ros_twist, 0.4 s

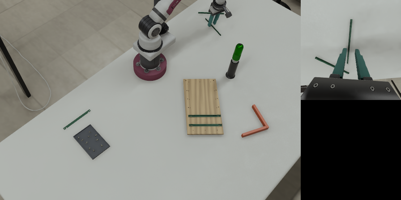R 34 457 27, -13 4 -99, -28 -96 -1, 24. Camera 769 -769 1345, -39 39 -83, 71 71 0

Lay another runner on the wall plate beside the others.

twist: {linear: {x: -0.003, y: -0.010, z: -0.014}, angular: {x: 0.00, y: 0.00, z: 0.00}}
gripper: {position: 0.024}
